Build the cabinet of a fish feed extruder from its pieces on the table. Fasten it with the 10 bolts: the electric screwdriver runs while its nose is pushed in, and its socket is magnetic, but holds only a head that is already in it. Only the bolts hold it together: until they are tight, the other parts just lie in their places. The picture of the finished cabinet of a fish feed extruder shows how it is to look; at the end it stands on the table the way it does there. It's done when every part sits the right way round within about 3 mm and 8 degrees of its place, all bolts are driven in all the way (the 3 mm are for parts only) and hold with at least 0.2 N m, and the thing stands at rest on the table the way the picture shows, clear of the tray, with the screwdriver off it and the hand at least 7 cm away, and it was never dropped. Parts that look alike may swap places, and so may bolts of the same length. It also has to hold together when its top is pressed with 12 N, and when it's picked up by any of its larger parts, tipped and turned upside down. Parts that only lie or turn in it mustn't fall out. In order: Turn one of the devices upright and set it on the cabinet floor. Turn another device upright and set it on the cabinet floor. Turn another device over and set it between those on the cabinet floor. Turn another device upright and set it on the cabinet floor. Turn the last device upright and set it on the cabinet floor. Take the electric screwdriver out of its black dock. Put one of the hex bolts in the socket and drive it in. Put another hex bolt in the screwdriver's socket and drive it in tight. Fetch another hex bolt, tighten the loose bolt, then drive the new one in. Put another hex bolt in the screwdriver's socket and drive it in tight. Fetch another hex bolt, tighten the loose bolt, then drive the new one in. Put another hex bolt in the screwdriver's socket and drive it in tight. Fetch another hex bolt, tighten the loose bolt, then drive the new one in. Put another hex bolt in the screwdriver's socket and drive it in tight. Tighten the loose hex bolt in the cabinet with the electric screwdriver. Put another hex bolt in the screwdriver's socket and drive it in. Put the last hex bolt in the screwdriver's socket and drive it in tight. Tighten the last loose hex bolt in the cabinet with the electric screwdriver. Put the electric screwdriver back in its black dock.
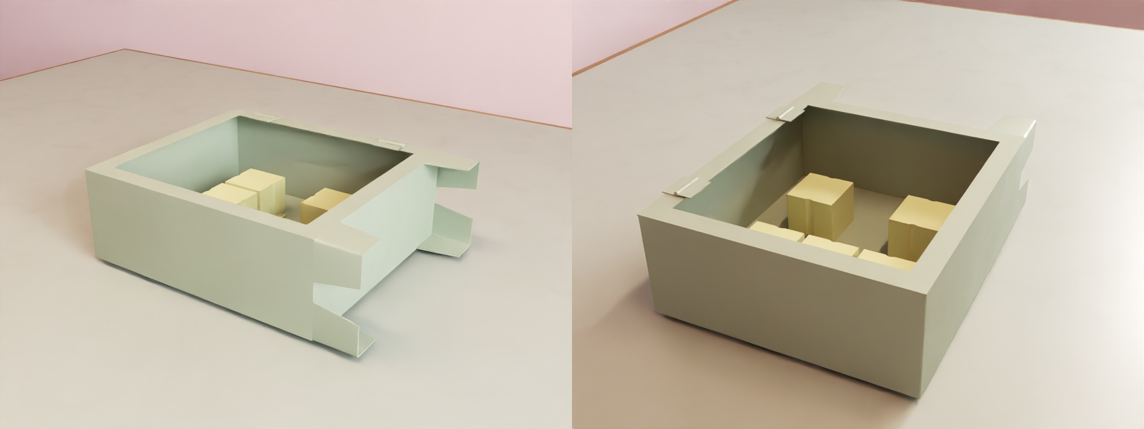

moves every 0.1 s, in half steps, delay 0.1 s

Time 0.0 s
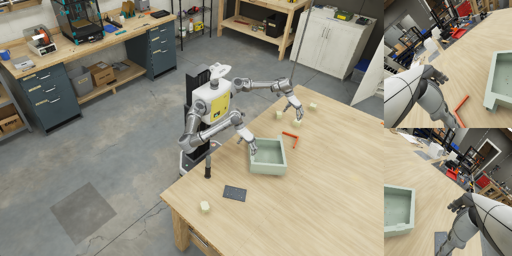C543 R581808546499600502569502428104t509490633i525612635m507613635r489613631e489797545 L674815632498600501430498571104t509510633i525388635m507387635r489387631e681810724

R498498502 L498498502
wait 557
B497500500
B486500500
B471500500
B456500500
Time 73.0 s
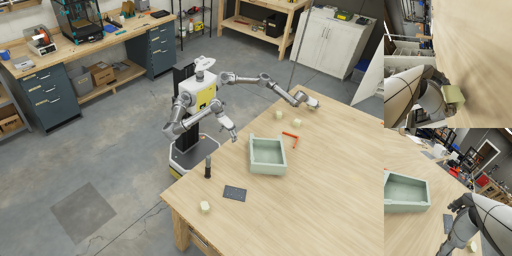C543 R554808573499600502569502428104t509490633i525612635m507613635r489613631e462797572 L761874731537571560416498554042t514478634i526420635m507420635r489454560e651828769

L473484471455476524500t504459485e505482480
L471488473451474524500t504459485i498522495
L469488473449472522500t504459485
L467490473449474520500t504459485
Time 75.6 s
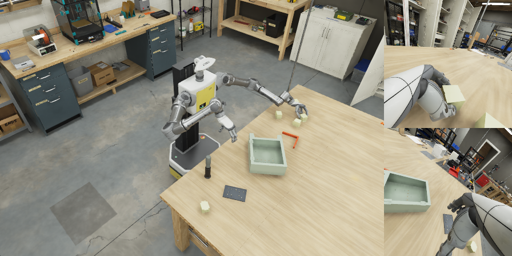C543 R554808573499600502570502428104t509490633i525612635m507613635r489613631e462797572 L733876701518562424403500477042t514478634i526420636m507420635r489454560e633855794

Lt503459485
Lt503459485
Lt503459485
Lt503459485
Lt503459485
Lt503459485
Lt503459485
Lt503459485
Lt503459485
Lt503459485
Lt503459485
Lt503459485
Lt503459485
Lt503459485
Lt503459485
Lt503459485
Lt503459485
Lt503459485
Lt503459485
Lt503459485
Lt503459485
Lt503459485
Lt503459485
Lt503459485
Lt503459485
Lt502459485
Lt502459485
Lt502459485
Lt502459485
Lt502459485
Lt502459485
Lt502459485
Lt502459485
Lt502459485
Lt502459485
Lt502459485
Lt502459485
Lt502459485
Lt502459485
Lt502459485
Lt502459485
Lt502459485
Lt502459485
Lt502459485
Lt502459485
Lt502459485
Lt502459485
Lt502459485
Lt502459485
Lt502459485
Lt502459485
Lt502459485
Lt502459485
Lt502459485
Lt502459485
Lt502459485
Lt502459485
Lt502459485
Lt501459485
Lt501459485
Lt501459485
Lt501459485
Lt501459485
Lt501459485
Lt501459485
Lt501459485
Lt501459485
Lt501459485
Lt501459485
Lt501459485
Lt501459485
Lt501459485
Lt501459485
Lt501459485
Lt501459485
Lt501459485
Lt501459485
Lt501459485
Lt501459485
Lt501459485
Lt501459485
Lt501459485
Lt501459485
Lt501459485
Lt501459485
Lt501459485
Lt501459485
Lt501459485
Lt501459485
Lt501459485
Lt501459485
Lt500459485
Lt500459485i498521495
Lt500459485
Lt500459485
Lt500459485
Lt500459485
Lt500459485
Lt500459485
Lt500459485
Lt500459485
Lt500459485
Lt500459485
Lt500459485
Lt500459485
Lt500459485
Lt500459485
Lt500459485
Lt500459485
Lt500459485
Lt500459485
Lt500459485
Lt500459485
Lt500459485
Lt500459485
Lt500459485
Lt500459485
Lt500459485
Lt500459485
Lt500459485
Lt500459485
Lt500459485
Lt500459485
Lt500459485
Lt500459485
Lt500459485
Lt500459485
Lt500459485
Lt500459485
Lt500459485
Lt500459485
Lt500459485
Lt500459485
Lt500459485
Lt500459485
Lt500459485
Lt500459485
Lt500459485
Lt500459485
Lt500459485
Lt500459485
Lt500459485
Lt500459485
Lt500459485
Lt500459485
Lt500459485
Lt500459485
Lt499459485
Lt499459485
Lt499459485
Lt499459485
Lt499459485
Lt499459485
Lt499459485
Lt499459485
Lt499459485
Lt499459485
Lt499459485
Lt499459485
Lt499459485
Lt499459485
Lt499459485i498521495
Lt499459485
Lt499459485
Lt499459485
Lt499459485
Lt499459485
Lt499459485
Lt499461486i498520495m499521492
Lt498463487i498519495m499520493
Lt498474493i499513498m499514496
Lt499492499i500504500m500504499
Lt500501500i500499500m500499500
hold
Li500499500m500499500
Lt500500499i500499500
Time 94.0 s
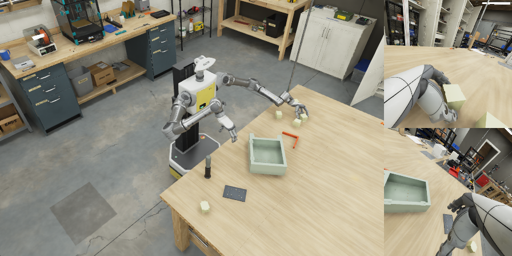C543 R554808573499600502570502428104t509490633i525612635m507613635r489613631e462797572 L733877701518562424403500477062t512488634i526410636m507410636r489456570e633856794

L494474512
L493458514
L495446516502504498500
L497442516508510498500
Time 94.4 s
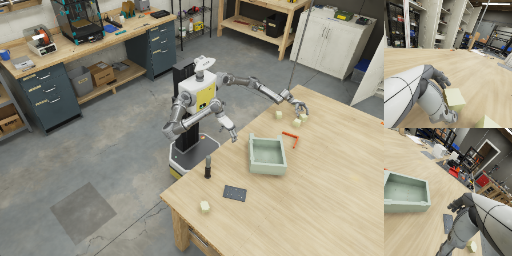C543 R554808573499600502570502428104t509490633i525612635m507613635r489613631e462797572 L732870703518562424403500477064t512489634i526409636m507408635r489457571e633853797

L498446512512516498500
L500454506518526497500e523412513
L502466500522534495500
L504476500524538493500
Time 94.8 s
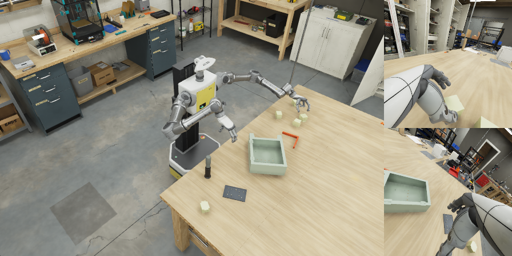C543 R554808573499600502569502428104t509490633i525612635m507613635r489613631e462797572 L732861705509570429400504491065t512489634i526409636m507408635r489457571e636839801

L502486498526538493500
L502488498526540489500
L500490496525540487500
L500490496523538485500
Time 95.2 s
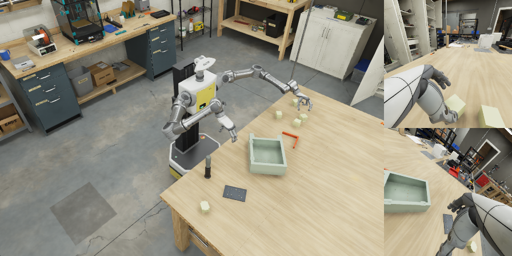C543 R554808573499600502569502428104t509490633i525612635m507613635r489613631e462797572 L731860705496581442403509520065t512489634i526409636m507408635r489457571e640825799

L500492496523538483500
L500492496521540481500
L498490496521542479500
L496490498519544477500
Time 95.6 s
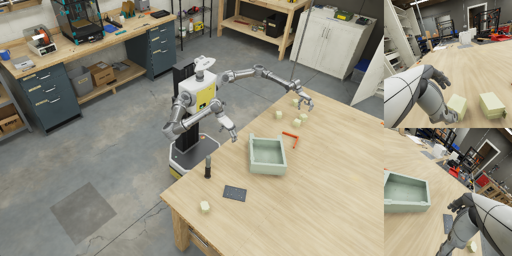C543 R554808573499600502570502428104t509490633i525612635m507613635r489613631e462797572 L731860705492590456414516548065t512489634i526409636m507408635r489457571e643821795

L498490498519544475500
L498492498515546473500
L498490496513546471500
L498492498511546468500
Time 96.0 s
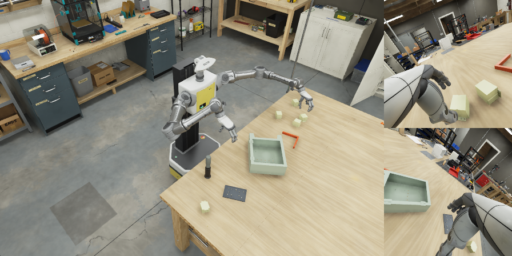C543 R554808573499600502569502428104t509490633i525612635m507613635r489613631e462797572 L731859705497595469438522575065t512489634i526409636m507408635r489457571e645822790

L496492498507546468500
L496494500505540472500
L496494500503534478500
L496496500503524484500
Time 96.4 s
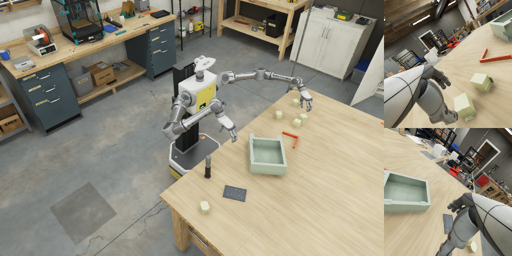C543 R554808573499600502570502428104t509490633i525612635m507613635r489613631e462797572 L731858705509596473468528591065t512489634i526409636m507408635r489457571e646824787

L498496500500516490500
hold
hold
hold
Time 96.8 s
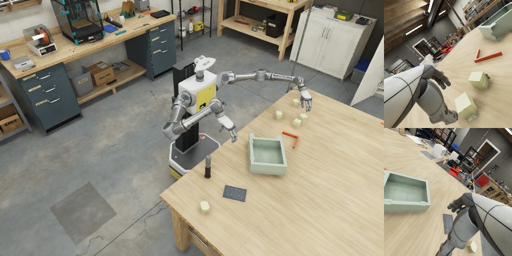C543 R554808573499600502570502428104t509490633i525612635m507613635r489613631e462797572 L731858705512595473479529593065t512489634i526409636m507408635r489457571e647826784

hold
hold
hold
hold
hold
L496496500
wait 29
L498502500500500498500
L496510498
L496524496
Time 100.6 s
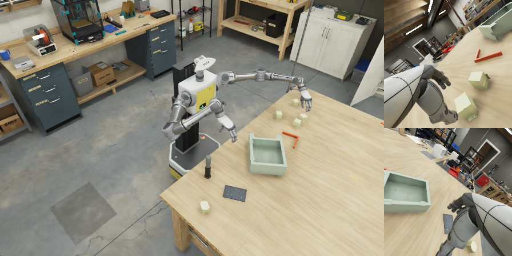C543 R554808573499600502570502428104t509490633i525612635m507613635r489613631e462797572 L731859705513595473479529593065t512489634i526409636m507408635r489457571e646826785

L498538494500502500500
L498548490e503520480
L499552486
L497548486
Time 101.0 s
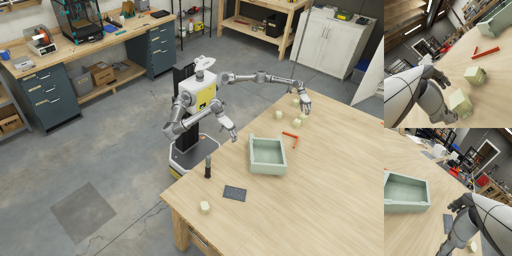C543 R554808573499600502569502428104t509490633i525612635m507613635r489613631e462797572 L731868703512595473480529593065t512489634i526409636m507408635r489457571e646829783

L496542488
L498530492
L498518498
hold
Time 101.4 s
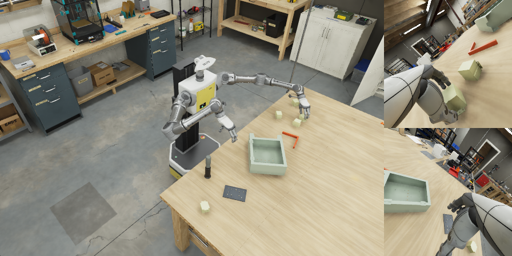C543 R554808573499600502570502428104t509490633i525612635m507613635r489613631e462796572 L731876701512595473480529593065t512489634i526409636m507408635r489457571e646834780

L498500500
hold
hold
hold
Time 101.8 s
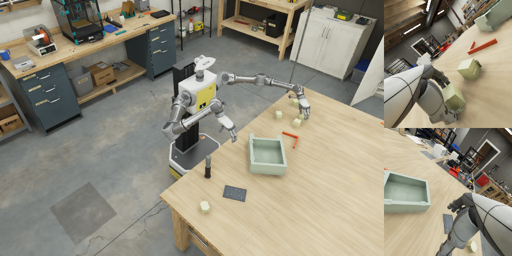C543 R554808573499600502569502428104t509490633i525612635m507613635r489613631e462796572 L731877701512595473480529593065t512489634i526409636m507408635r489457571e646834780

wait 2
Lt500498500i500501500m500502500
Lt501495500i500505500m500506500
Lt501491500i500508500m500509500
Lt502490500i500510500m500510500
Lt502490500i500510500
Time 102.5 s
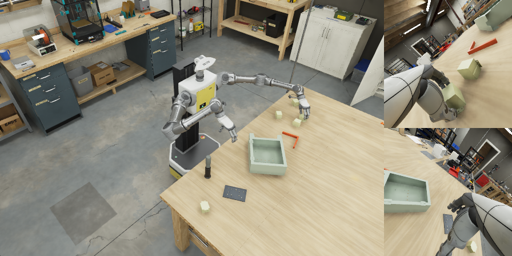C543 R554808573499600502570502428104t509490633i525612635m507613635r489613631e462796572 L731877701512595473480529593051t513483634i526415636m507415636r489457571e646834780

Lt500501500i500501500m500501500
Lt501484497i499508498m500508497r500500498
Lt503468491i498516496m499516494r500500497
Lt504458486i498521495m499520493r500500497
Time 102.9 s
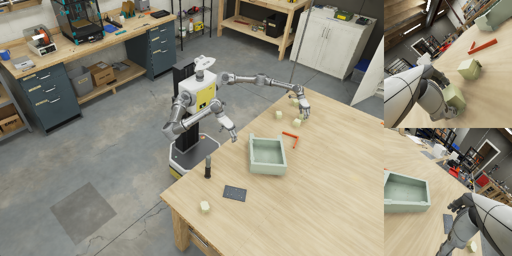C543 R554808573499600502570502428104t509490633i525612635m507613635r489613631e462796572 L731877701512595473480529593046t513480634i526418635m507418635r489457570e646834780

Lt504460486r500500497
Lt504458485i498522494m499522493r500500497
Lt504459485r500500497
Lt504459485r500499497
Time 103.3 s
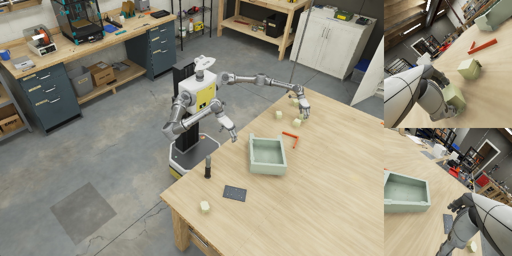C543 R554808573499600502570502428104t509490633i525612635m507613635r489613631e462796572 L731877701512595473480529594044t514479634i526419635m507419635r489457566e646834780

Lt504458485i497522495r500499497
Lt504458485r500499497
Lt504458485
Lt504458485r500499498
Lt504458485
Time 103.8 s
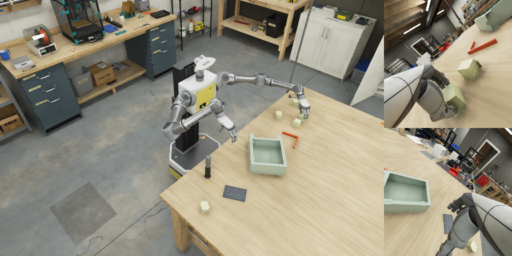C543 R554808573499600502570502428104t509490633i525612635m507613635r489613631e462796572 L731877701512595473480529594044t514479634i525419635m506419635r489455561e646834780

Lt504458485r500498499
Lt504458485
Lt504458485
Lt504458485
Lt504458485
Lt504458485m500521494
Lt503458485
Lt503458485
Lt503458485m499521493
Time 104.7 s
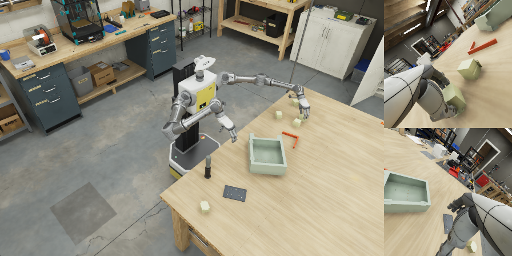C543 R554808573499600502570502428104t509490633i525612635m507613635r489613631e462796572 L731877701512595473480529594044t514479634i526419635m507419635r489453560e646834780

Lt503458485
Lt503458485
Lt503458485
Lt503458485
Lt503458485
Lt503458485
Lt503458485
Lt503458485
Lt503458485
Lt503458485
Lt503458485
Lt503458485
Lt503458485
Lt503458485
Lt503458485
Lt503458485
Lt503458485
Lt503458485
Lt503458485
Lt502458485
Lt502458485
L496494500t502458485
L496482498t502458485
L492464494t502458485
L487442487t502458485i498521495
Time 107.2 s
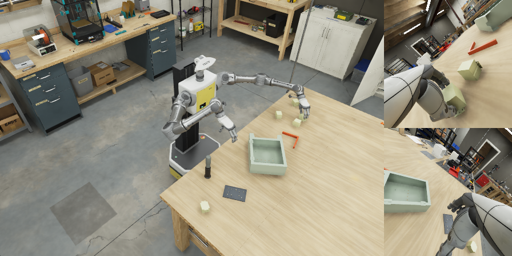C543 R554808573499600502570502428104t509490633i525612635m507613635r489613631e462796572 L731875701512595473480529594044t514479634i526420635m507419635r489453560e646834780

L479428477500502500500t502458485
L471420465500504500500t502458485
L464426448500506500500t502458485e508470494
Re504504500 L455440438500506500500t502458485
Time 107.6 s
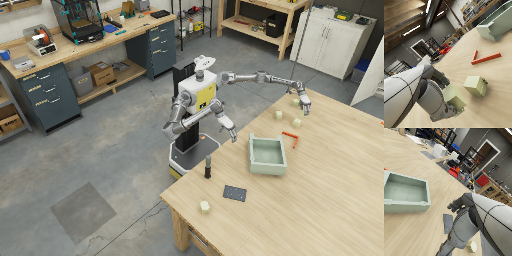C543 R554807573499600502569502428104t509490633i525612635m507613635r489613631e462796572 L726861695512596473482529594044t514479634i526420635m507419635r489453560e647828782

L447456428500506500500t502458485
L441468422498506500500t502458485
L437482417498506500500t502458485
L435484415498506500500t502458485
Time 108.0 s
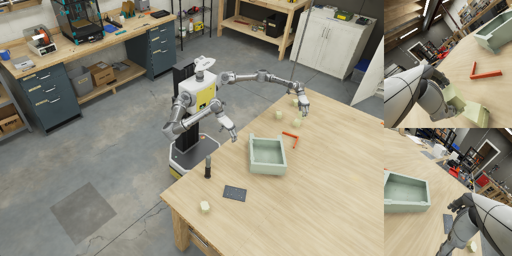C543 R554807573499600502569502428104t509490633i525612635m507613635r489613631e462797572 L716853680511596472485529595044t514479634i526420635m507419635r489453560e648824780

L436482413500508500500t502458485
L435480415500508500500t502458485
L435480415498508500500t502458485
L435480415498508500500t502458485
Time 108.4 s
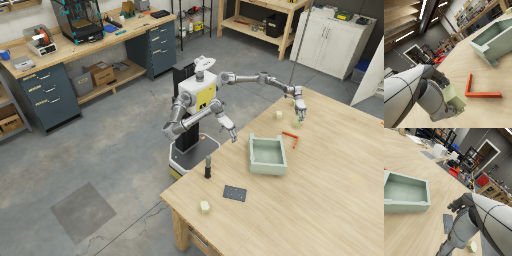C543 R554808573499600502569502428104t509490633i525612635m507613635r489613631e462797573 L703850662509596472490529595044t514479634i526420635m507419635r489453560e650825773

L436480413498506500500t502458485
L435480415500506500500t502458485
L436480413500508498500t502458485
L436480411498508498500t502458485
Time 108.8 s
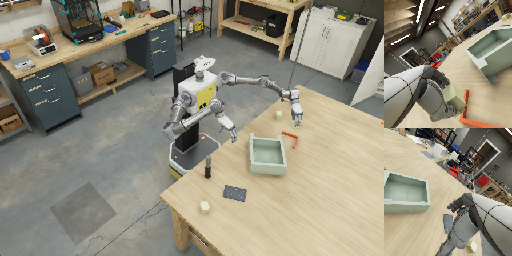C543 R554808573499600502569502428104t509490633i525612635m507613635r489613631e462797572 L690847644508596472495529596044t514479634i526420635m507420635r489453560e652827762

L436482411498506500500t502458485
L436482413500506500500t502458485e499498424
L436482413500508500500t502458485
L437482415498508500500t502458485
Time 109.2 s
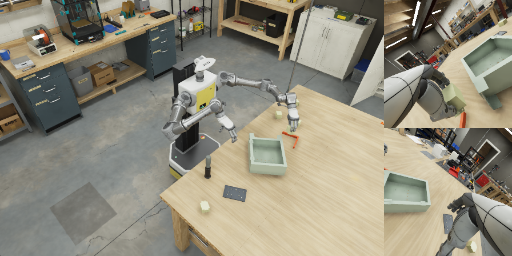C543 R554808573499600502569502428104t509490633i525612635m507613635r489613631e462796573 L677843626507596471500529596044t514479634i526420635m507420635r489453560e652827748

L439486415498506500500t502458485
L440486413498506498500t502458485
L438488413498506498500t502458485
L437490415498506500500t502458485
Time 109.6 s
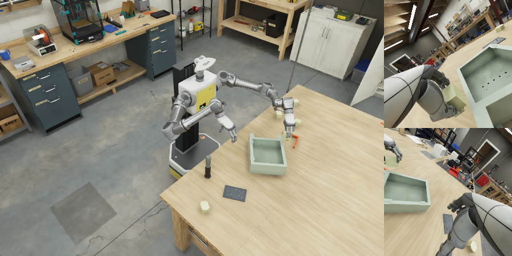C543 R554808573499600502569502428104t509490633i525612635m507613635r489613631e461796572 L664841607505595471504529596043t514479634i526420635m507420635r489453560e650827731

L437492417500506500500t502458485
L435494417500508500500t502458485
L435498417498508500500t502458485
L439502421498506500500t502458485e465492424
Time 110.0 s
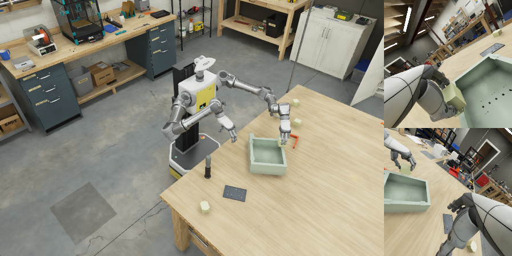C543 R554808573499600502569502428104t509490633i525612635m507613635r489613631e461796573 L651840590503596471509529595043t514479634i526420635m507420635r489453560e645826714

L449508432498504498500t502458485
L462510448498504498500t502458485
L473512465t502458485
L487510481498502500500t501458485
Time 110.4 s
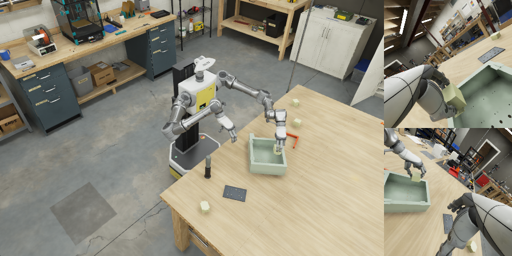C543 R554808573499600502569502428104t509490633i525612635m507613635r489613631e462796573 L641842576503596471513529595043t514479634i526420635m507420635r489453560e639824700

L494508494t501458485
Lt501458485
Lt501458485
Lt501458484
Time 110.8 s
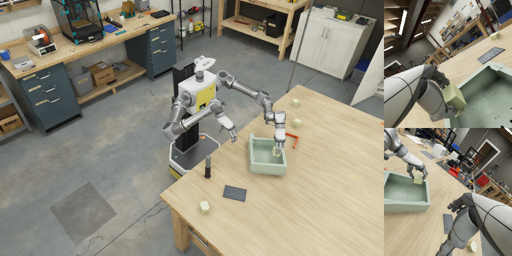C543 R554808573499600502570502428104t509490633i525612635m507613635r489613631e462796573 L640844574503595470513529595043t514479634i526420635m507420635r489453560e637825698

Lt501458484
Lt501458485
Lt501458485
Lt501458485
Lt501458485
Lt501458485
Lt501458485
Lt501458485
Lt501458485
Lt501458485
Lt501458485
Lt501458485
Lt501458485
Lt501458485
Lt501458485
Lt501458485
Lt501458485
Lt501458485
Lt501458485
Lt501458485
Lt501458485
Lt501458485
Lt501458485
Lt501458485
Lt501458485
Lt501458485
Lt501458485
Lt501458485
Lt501458485
Lt501458485
Lt501458484
Lt501458484
Lt501458485
Lt500458485
Lt500458485
Lt500458485
Lt500458485
Lt500458485
Lt500458485
Lt500458485
Lt500458485
Lt500458485
Lt500458485
Lt500458485
Lt500458485
Lt500458485
L500498504t500458484
L500506502502500500500t500458484
L500516500504500500500t500458485
L500530498506498498500t500458485
